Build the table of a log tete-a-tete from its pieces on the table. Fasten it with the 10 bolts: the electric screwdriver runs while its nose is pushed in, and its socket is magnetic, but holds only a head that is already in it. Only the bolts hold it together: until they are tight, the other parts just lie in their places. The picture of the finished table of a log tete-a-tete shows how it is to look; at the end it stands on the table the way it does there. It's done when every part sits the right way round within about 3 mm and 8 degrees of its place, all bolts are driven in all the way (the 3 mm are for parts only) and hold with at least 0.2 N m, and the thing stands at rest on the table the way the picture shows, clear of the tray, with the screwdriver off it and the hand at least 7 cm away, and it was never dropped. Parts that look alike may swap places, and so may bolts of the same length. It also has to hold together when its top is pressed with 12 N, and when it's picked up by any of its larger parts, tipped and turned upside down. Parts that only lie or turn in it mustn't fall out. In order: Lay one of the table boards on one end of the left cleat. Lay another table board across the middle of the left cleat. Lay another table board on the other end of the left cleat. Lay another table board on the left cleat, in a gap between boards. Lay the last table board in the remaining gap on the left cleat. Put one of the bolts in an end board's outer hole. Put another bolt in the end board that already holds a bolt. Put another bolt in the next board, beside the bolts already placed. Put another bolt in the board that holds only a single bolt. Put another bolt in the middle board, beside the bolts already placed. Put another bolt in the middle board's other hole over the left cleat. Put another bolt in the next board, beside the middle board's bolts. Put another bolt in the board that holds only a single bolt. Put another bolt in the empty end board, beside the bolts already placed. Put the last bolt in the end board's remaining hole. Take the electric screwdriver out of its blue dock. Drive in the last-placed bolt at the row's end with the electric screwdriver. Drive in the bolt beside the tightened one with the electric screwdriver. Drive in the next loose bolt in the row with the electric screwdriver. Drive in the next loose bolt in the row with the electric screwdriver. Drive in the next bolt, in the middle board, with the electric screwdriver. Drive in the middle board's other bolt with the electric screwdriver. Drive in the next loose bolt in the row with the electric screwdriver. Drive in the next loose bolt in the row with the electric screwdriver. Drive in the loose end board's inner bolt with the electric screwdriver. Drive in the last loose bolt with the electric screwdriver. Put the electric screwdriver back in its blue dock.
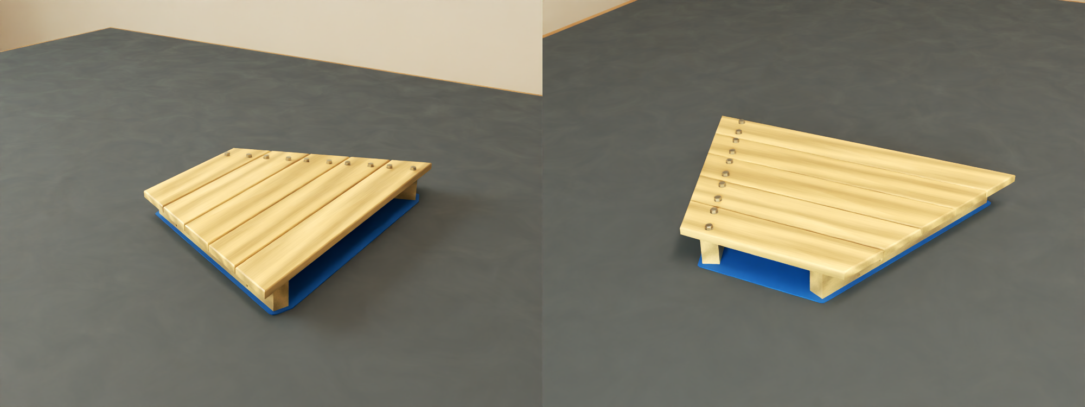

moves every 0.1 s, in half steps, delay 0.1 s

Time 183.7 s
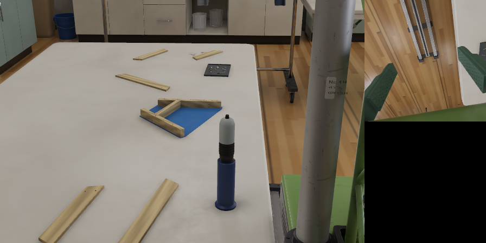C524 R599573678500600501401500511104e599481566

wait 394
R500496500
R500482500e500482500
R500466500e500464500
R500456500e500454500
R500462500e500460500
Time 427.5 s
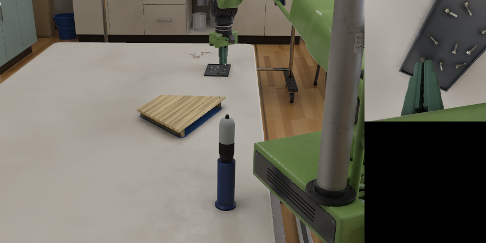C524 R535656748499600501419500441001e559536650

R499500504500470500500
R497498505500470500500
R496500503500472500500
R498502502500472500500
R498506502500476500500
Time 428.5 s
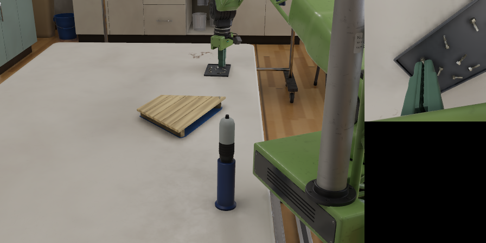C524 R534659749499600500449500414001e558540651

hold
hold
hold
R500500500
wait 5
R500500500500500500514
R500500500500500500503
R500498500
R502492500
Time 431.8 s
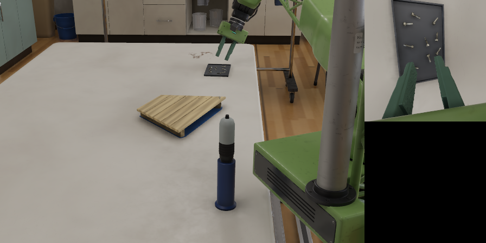C524 R532647745457587475410456500030e574548656

R496496499483534509500
R496494501484534511500
R498496500484532511500
R498498500484532511500
R496498501484534511500
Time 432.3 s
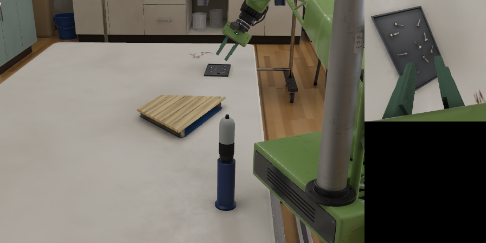C524 R531647745441578478421450536030e580546657

R498498500483534509500
R498496500483532509500
R496498503484532511500
R499498504484534511500
R501498504483534509500
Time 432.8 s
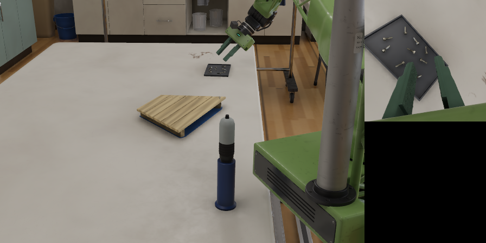C524 R530646746430570485439452563030e583543656

R501498504483532509500
R501500504484532511500
R501500506484534511500
R501500504483534509500
R501502504483532509500
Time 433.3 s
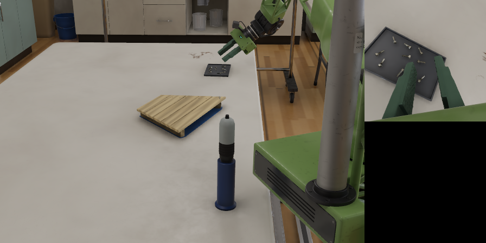C524 R531646747421561499466459585030e587539655

R503502504485532509500
R503502506485534509500
R503502506483534509500
R503506506483532509500
R503504506484532511500
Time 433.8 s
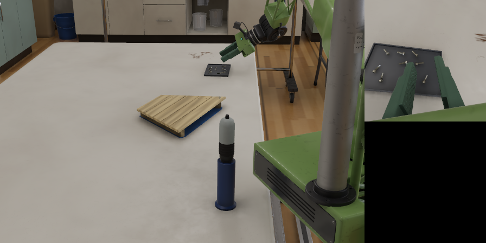C524 R531647748418556515497471596030e588534653

R503504504484534511500
R503506504483534509500
R503506504483532509500
R505508505483532509500
R505512505485532509500
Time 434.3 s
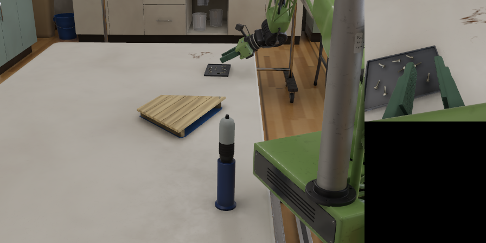C524 R532648749420551532531489594030e587530651

R503512504487528506500
R502514502489522506500
R502510502493514505500
R502508500496508503500
hold
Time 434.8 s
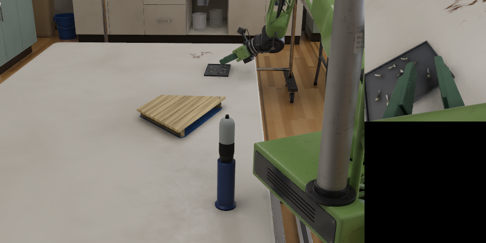C524 R533651750425550543550500587030e586529651

R500500500
hold
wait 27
R500500500500500500482
hold
hold
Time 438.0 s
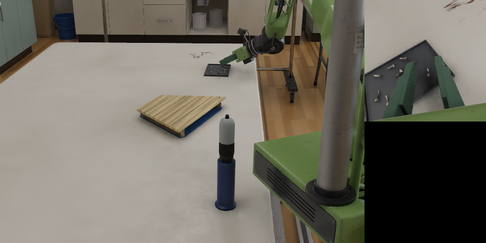C524 R533652750425551543551501586022e586529651

hold
hold
R500504500
R500510500500502500500
R498514502
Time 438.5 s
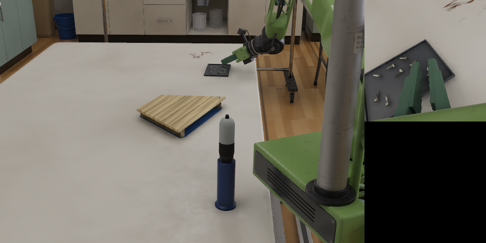C524 R533652750426550544551501586012e586529651

R498514502
R500510502
R502506500
hold
R500502500
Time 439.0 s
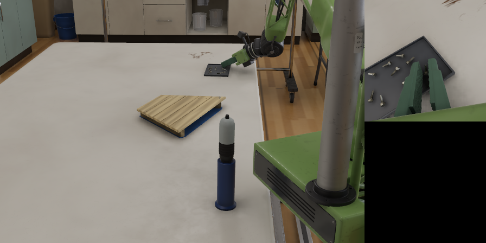C524 R533655750426550544551501586012e585531652

R500500500500500500488
hold
R500500500
hold
hold
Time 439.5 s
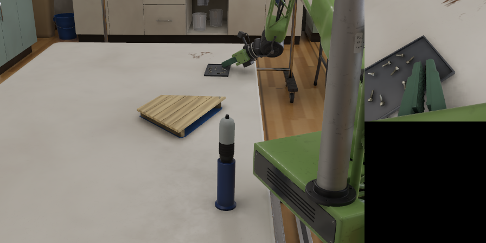C524 R533655750426550544551501586006e585531652

hold
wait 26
R500496498
R499488496500500498500
R498478488499500496500
R493470475496500491500
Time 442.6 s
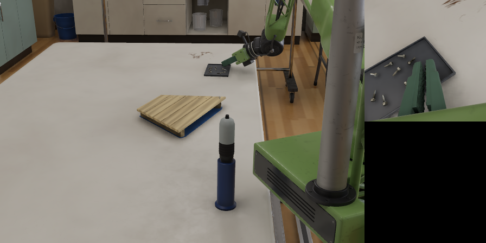C524 R533653749426551544551500586006e585530651

R490466453491498485500
R488464431488498478500
R487470417487498472500
R483474405485498470500
R485482401484496468500
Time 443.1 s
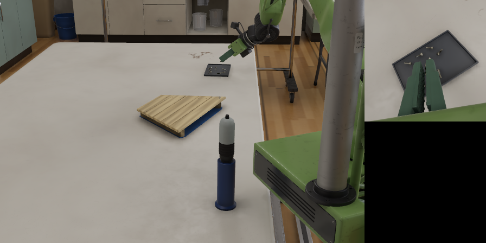C524 R530645733436566539550498586006e580512642

R486484401484496468500
R487486403484496468500
R487488403484498468500
R488492407485498470500
R487492415485498472500
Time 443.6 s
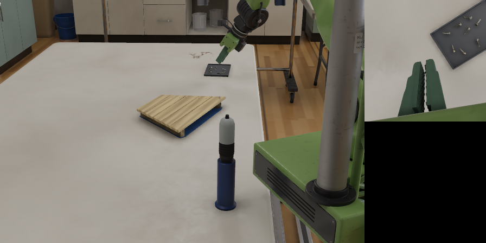C524 R526640705458587526547496588006e567490625

R488496423487498474500
R489498427488498476500
R492498430488498478500
R494498432488498478500
R494498430488498478500
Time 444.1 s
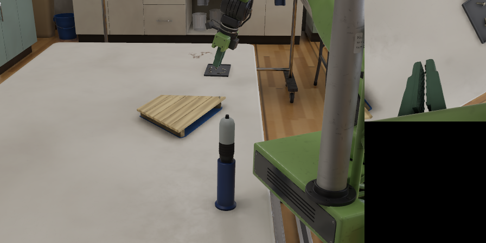C524 R524639688475595517545496589006e559483617

R492498430490498477500
R491500426488498476500
R490502421487496474500
R491504416487496472500
R490504410485498470500
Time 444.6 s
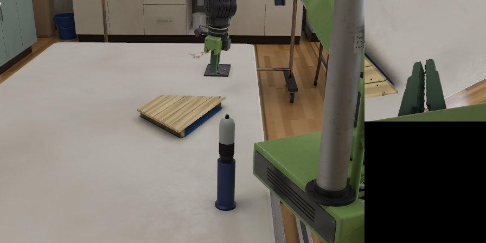C524 R522639668496600507542495591006e549478609

R491508406484498468500
R490512400484498468500
R489514406485498470500
R491520424487498474500
R495520446491498481500
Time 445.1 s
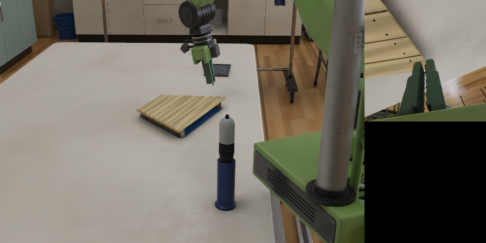C524 R519642643524597494539496592006e532478600

R496518468494500489500
R499512484
hold
hold
hold
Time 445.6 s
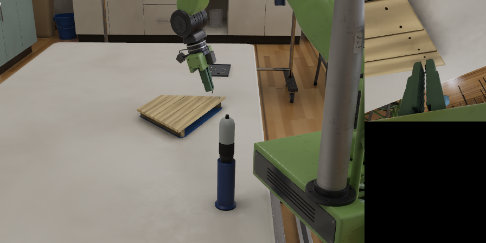C524 R518644638529595491539497592006e528481600

R500502500
hold
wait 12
R500504500
R500514502
R498520502
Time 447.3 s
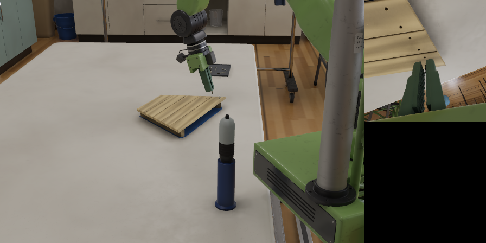C524 R518645638529595491539497592006e527482601

R498518500
R498514498
R500510500
R500506500
hold
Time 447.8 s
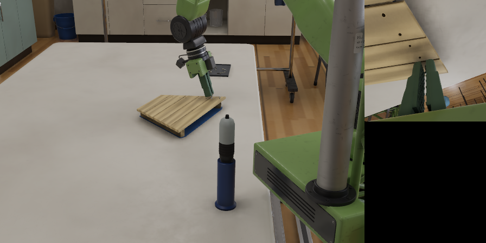C524 R518649638529595491539497592006e526484603

R502502498
R502502500
hold
R502502502
R500502502
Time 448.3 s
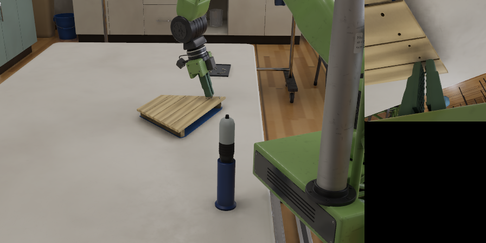C524 R518649638529595491539497592006e526484603

hold
R498500500
R500502498
hold
hold
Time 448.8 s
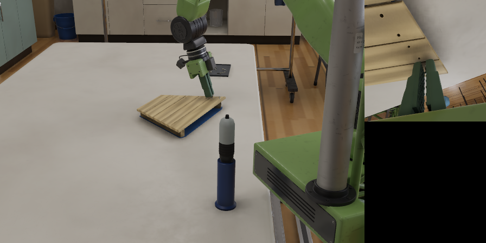C524 R518650638529595491539497592006e526484603

hold
hold
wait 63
R500500500500500500514
R500500500500500500505
hold
